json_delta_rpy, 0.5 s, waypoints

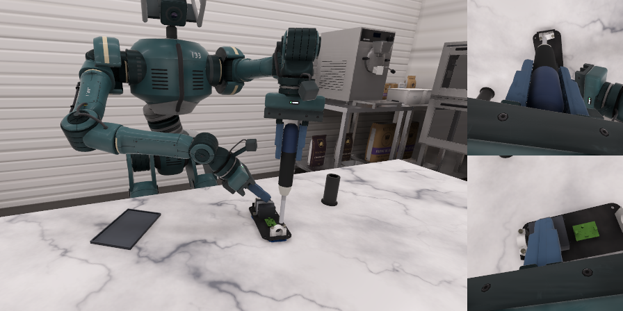R 513 131 59, 20 74 -64, 96 -27 0, 0. L 618 113 212, 2 -1 -100, -58 -82 0, 31. Base. Camera 1051 -213 373, -86 40 -31, 41 91 4

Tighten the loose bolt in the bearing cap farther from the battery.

{"right": {"position": {"x": -0.2, "y": 0.2, "z": 0.3}}, "left": {"position": {"x": 1.1, "y": 8.2, "z": 1.4}, "rotation": {"roll": 0.1, "pitch": 0.0, "yaw": 0.0}, "grip": 0.01}, "base": {"forward": 0.0, "left": 0.1, "turn_left": 0.0}}
